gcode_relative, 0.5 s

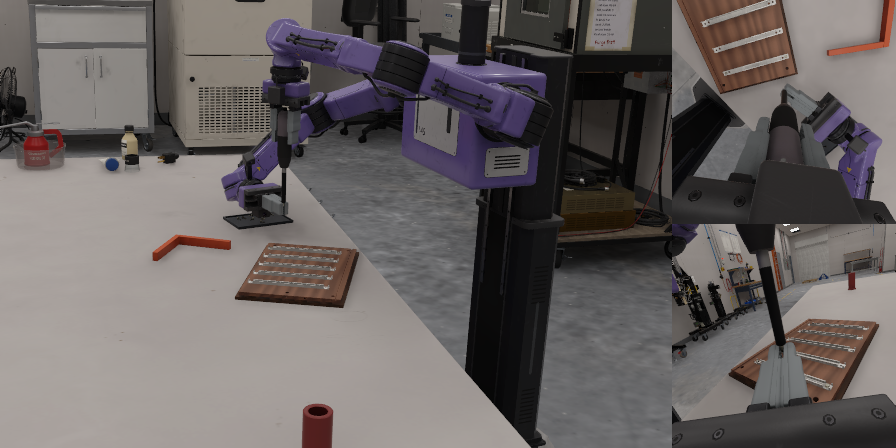R 457 -95 93, -17 99 -1, 99 17 0, 3. L 455 -86 256, 0 0 -100, 58 -82 0, 32. Base. Camera 1130 1771 667, -38 -88 -29, -92 39 4

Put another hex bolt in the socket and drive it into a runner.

T1 G91 G1 X0.6 Y-0.4 Z-1.7 A-0.4 B-0.1 C-0.2 S5.4
T2 G91 G1 X0.5 Y0.0 Z3.0 A0.0 B0.3 C0.2 S21.9
